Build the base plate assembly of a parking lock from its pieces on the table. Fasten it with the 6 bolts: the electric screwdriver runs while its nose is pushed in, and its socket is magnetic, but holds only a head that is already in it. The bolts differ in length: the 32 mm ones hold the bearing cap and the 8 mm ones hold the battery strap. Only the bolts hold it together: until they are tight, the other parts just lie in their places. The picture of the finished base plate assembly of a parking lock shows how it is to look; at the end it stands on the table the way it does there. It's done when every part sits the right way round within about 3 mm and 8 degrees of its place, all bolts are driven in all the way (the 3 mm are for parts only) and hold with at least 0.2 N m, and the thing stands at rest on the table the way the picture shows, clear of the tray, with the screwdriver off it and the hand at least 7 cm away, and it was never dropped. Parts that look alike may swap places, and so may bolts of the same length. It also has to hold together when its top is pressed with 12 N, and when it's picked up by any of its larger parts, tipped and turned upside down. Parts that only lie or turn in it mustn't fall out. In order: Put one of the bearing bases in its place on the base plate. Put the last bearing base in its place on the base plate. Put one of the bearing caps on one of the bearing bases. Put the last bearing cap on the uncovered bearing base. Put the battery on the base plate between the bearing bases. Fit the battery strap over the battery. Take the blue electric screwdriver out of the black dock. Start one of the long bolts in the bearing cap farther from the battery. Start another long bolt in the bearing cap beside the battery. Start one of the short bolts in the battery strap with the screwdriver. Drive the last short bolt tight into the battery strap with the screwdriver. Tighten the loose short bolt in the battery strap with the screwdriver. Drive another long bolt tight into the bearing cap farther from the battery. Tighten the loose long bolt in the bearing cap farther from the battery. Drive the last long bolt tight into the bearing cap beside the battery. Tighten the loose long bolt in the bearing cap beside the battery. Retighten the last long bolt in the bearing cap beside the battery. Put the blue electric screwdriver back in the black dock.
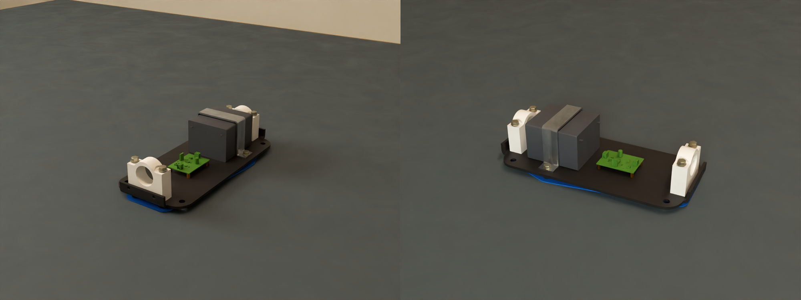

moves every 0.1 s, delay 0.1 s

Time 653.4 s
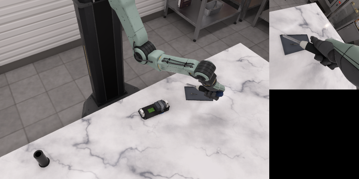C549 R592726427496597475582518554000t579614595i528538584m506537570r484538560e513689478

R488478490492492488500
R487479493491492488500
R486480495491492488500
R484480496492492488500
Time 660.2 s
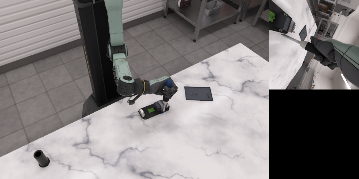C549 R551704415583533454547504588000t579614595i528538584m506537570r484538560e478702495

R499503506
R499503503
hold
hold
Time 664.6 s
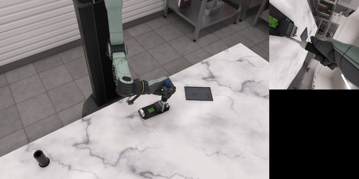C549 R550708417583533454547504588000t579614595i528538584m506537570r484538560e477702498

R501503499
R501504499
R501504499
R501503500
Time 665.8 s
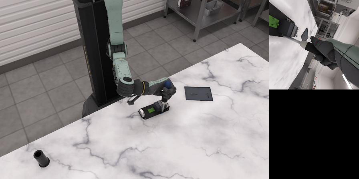C549 R550709417582534454547504588000t579614595i528538583m506537569r484538560e478702498

R500502500
hold
hold
hold
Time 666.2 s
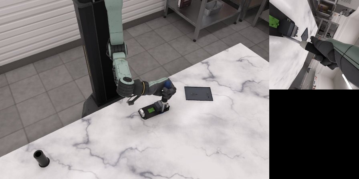C549 R550709417582534454547504588000t579614595i528538583m506537569r484538560e478702498

R501502500
hold
hold
hold
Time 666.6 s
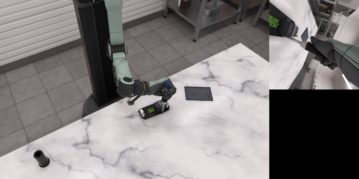C549 R550709417582534454547504588000t579614595i528538583m506537569r484538560e478702498

R500502500
hold
hold
R500501500
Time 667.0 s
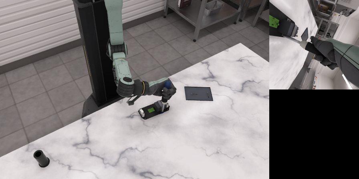C549 R550709417582534454547504588000t579614595i528538583m506537569r484538560e478702498

hold
hold
hold
R500502500
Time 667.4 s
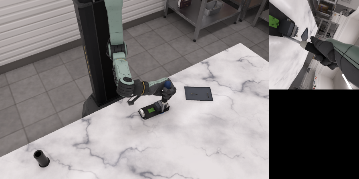C549 R550709417582534454547504588000t579614595i528538583m506537569r484538560e478702498

R500503500
hold
R501503500
R501503500
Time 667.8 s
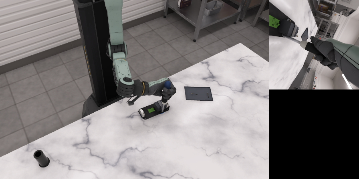C549 R550709417582534454547504588000t579614595i528538583m506537569r484538560e478702498

R501503500
R501503500
hold
R500503500
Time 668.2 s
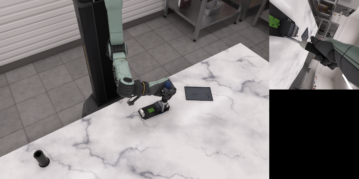C549 R550710417582535455547504588000t579614595i528538583m506537569r484538560e478702498

hold
R501503500
hold
R501503500
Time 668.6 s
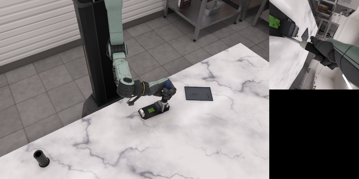C549 R550710417582535455547504588000t579614595i528539584m506537570r484538560e478702498

R500504500
hold
hold
hold
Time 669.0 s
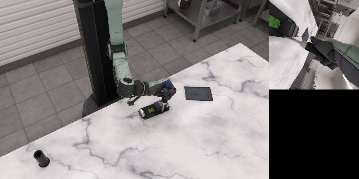C549 R550710417582535455547504588000t579614595i528538584m506537570r484538560e478702498

R501503500
hold
hold
hold
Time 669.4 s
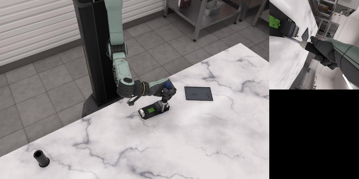C549 R550710417582535455547504588000t579614595i528538584m506537570r484538560e478702498

hold
hold
hold
hold
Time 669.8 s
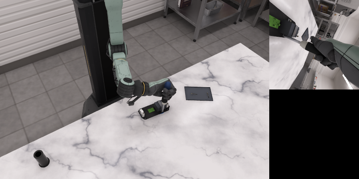C549 R550710417582535455547504588000t579614595i528538584m506537570r484538560e478702498

hold
hold
hold
hold
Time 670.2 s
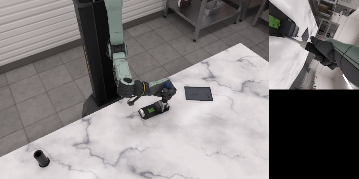C549 R550710417582535455547504588000t579614595i528538584m506537570r484538560e478702498

R500502501
R498500502
R497498502
R498497501
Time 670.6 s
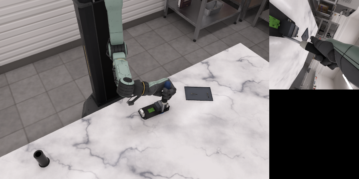C549 R550709417582535454547504588000t579614595i528538584m506537569r484538560e477702498

R499497501
R500496500
R500494500
R500493499
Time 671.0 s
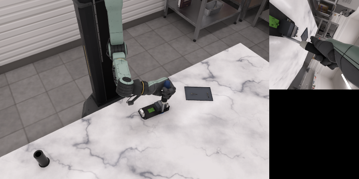C549 R550708417583533454547504588000t580614595i528538584m507537570r484538560e477702499

R500494498
R501494497
R501495498
hold
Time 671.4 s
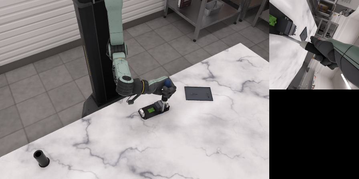C549 R550706416583533454547504588000t580614595i528538584m507537570r484538560e478702497

R500498500
hold
hold
hold
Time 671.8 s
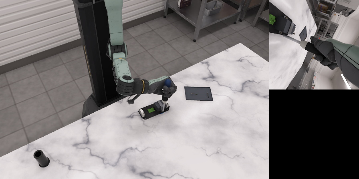C549 R550705416583533454547504588000t580614595i528538584m507537570r484538560e478702497

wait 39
R500493501
R500483501
R499472500501502501500
R498463500501504501500
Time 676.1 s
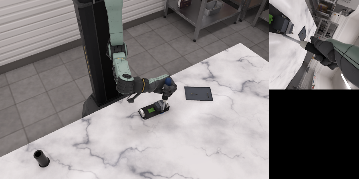C549 R550702416583533454547504588000t580614595i528538584m507537570r484538560e478702496

R492468511500506500500
R484481526500507500500
R480497533500508500500
R482511532500508500500
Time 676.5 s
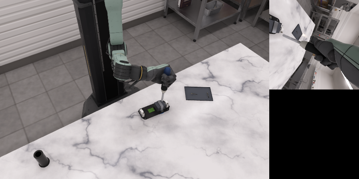C549 R546690421578534448555504584000t580614595i528538584m507537570r484538560e477702501

R489523521500506500500
R497530507500503500500
R500529500
R500522500
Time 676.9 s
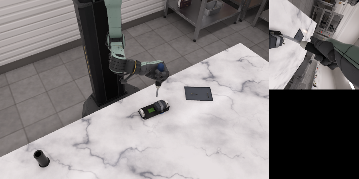C549 R541698430573533440562504578000t580614595i528538584m507537570r484538560e475703519

R499512501
hold
hold
hold
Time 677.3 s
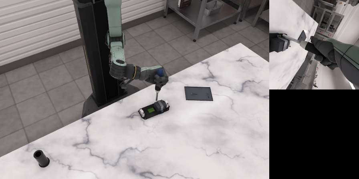C549 R541704430573533440562504578000t580614595i528538584m507537570r484538560e474703521

hold
hold
hold
hold
hold
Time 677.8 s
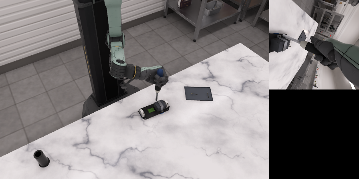C549 R541704430573533441562504578000t580614595i528538584m507537570r484538560e474703521

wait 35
R501501497
R503503494
R503504495
R502504497
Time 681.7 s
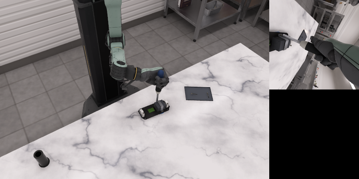C549 R542705428573533441562504578000t580614595i528538584m507537570r484538560e474703520

R500503499
R499502500
R500502500
hold
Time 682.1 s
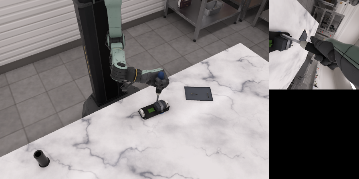C549 R542707428573533441562504578000t580614595i528538584m507537570r484538560e474703519

R500501501
hold
hold
hold
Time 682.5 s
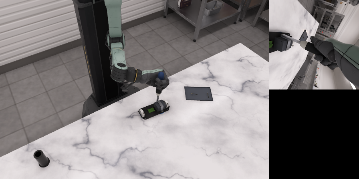C549 R542708428573533440562504578000t580614595i528538584m507537570r484538560e474703520

R500500500
hold
hold
hold
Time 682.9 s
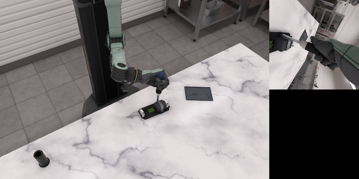C549 R542708428573533440562504578000t580614595i528538584m507537570r484538560e474703520

hold
R500501500
R500503500
R501505499
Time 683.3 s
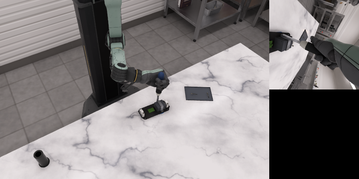C549 R542708428573533441562504578000t579614595i528538584m506537569r484538560e474703520

R501505499
hold
hold
hold
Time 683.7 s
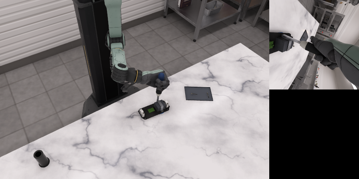C549 R543709427573534441562504578000t579614595i528538584m506537569r484538560e474703519

R500503500
hold
hold
R501503499
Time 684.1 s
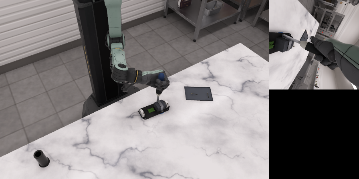C549 R543709427573534441562504578000t579614595i528538584m506537569r484538560e474703519

hold
R500503500
hold
hold
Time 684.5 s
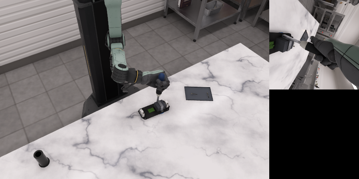C549 R543709427573535441562504579000t579614595i528538584m506537569r484538560e474703519

R500503500
hold
hold
R500503499
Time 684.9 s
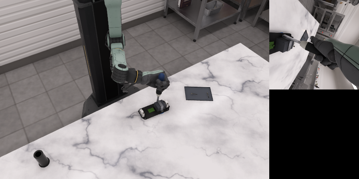C549 R543709427573534441562504579000t579614595i528538583m506537569r484538560e474703519

hold
R500503500
hold
hold
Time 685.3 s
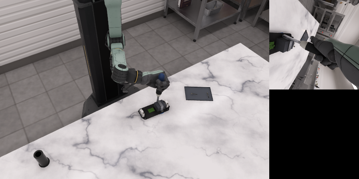C549 R543710427573535441562504579000t580614595i528539584m506537570r484538560e474703519

hold
R500503500500501499500
hold
R500503500
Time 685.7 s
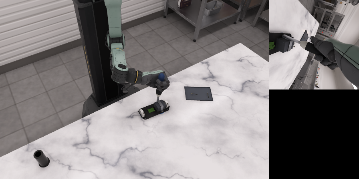C549 R543710427573535441562504578000t579614595i528538584m506537569r484538560e474703519

hold
hold
hold
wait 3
R499501500
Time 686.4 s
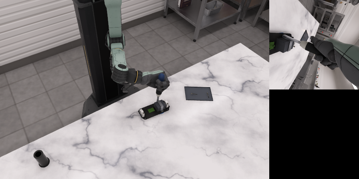C549 R543710427573535441562504578000t579614595i528538584m506537569r484538560e474703519

R498498501
R498497502
R499497502
R499495501
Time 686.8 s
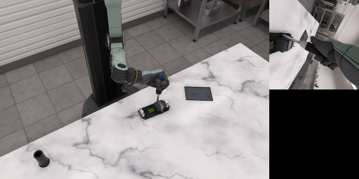C549 R542709428573534441562504578000t580614595i528538584m506537570r484538560e474703520

R499493501
R499493502
R499494502
R499495502
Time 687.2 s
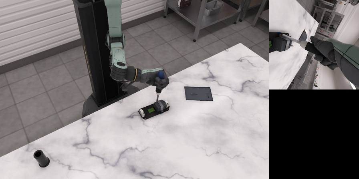C549 R542706428573533440562504578000t580614595i528538584m506537570r484538560e474703520

R499495502
R499496502
hold
hold
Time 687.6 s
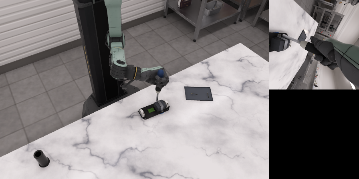C549 R542705429573533440562504578000t580614595i528538584m506537570r484538560e474703520

hold
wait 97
R501495501
R502486501
R511480503500501501500
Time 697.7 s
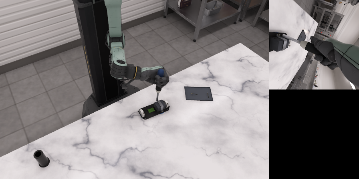C549 R542703429573533440562504578000t580614595i528538584m506537570r484538560e474703520

R527480508500504501500
R538485511500507500500
R539492513501509500500
R537496512501510500500
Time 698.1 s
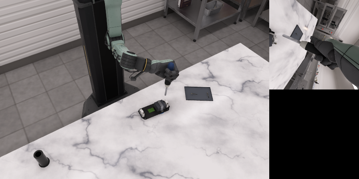C549 R554696432568534435568504573000t580614595i528538584m506537570r484538560e473703521

R535497511500509500500
R534499511500509500500
R534500511500509499500
R535502512500509499500
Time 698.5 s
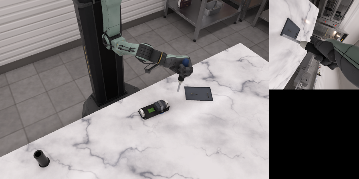C549 R570696436557534426578504562000t580614595i528538584m506537570r484538560e469703523

R536505512500508500500
R533511512500505500500
R528519510500503500500
R518521507501502500500
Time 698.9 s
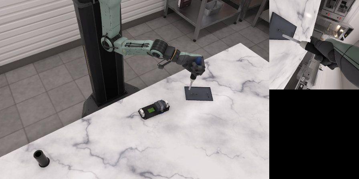C549 R584700440549534420585504553000t580614595i528538584m506537569r484538560e468703520

R507519503
R501513501
hold
hold
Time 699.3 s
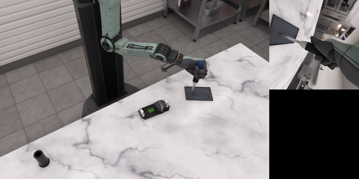C549 R588707441548534419585504552000t580614595i528538584m506537569r484538560e468703519

hold
hold
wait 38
R499501500
R499502500500500500500
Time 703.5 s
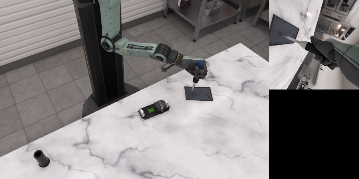C549 R588707441548534419585504552000t580614595i528538584m506537569r484538560e468703519

R499502500
R499502501
R499503501
R500503501
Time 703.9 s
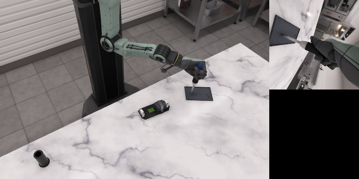C549 R587708441548533419585504552000t580614595i528538584m506537569r484538560e467703519

R500503500
R501503500501499500500
R504502502501496500500
R509502503501492501500
